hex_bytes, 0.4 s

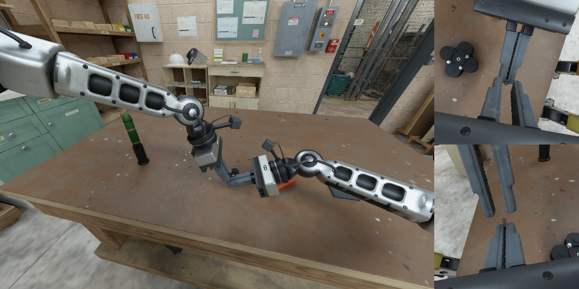R 43 341 291, -91 42 7, 7 0 100, 2. L 22 307 292, 42 91 -3, -7 0 -100, 14. Base. Camera 438, 0 57 82, 100 0 0

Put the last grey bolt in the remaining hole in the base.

800800800800800800FFF8127FB836800800800E01800800800
